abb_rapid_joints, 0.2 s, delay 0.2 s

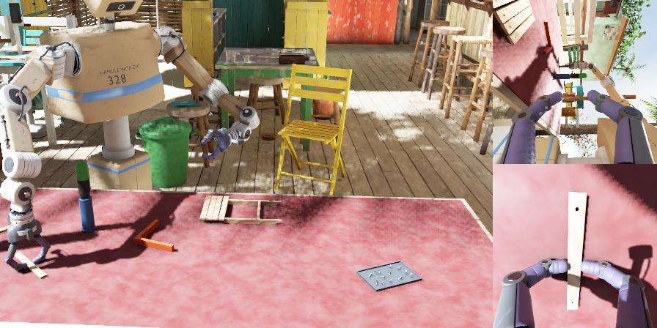R joints 71 63 -121 52 -44 20 10, 301 -632 -2, 0 0 -100, 18 98 0, 15, tips 0 -16 130, 0 15 130. L joints 35 24 -35 50 -79 40 171, 377 81 154, 0 -100 0, 0 0 100, 35, tips 0 26 146, 0 -26 147. Torso joints 536. Base. Camera 1515 -1360 828, -51 77 -37, 83 55 0
T_ROB_R: MoveAbsJ [71.2,63.3,-120.9,51.5,-43.9,20.0,9.7], vmax, fine, tool0;
T_ROB_R: g_MoveTo 14.6;
T_ROB_R: Set_thumb [0.0,-16.2,129.9];
T_ROB_R: Set_index [0.0,14.9,130.5];
T_ROB_L: MoveAbsJ [34.9,23.6,-34.7,50.3,-79.0,39.9,170.9], vmax, fine, tool0;
T_ROB_L: g_MoveTo 35.4;
T_ROB_L: Set_thumb [0.0,26.4,146.2];
T_ROB_L: Set_index [0.0,-25.6,146.7];
Set_torso [536.2];
Set_base [0.0,0.0,0.0];

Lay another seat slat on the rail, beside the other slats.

T_ROB_R: MoveAbsJ [70.9,63.2,-120.9,51.3,-43.8,20.1,9.7], vmax, fine, tool0;
T_ROB_R: g_MoveTo 0.0;
T_ROB_R: Set_thumb [0.0,-4.0,122.8];
T_ROB_R: Set_index [0.0,-5.4,118.9];
T_ROB_L: g_MoveTo 35.7;
T_ROB_L: Set_thumb [0.0,26.4,146.4];
T_ROB_L: Set_index [0.0,-25.9,146.8];
Set_base [-0.1,-0.2,0.0];
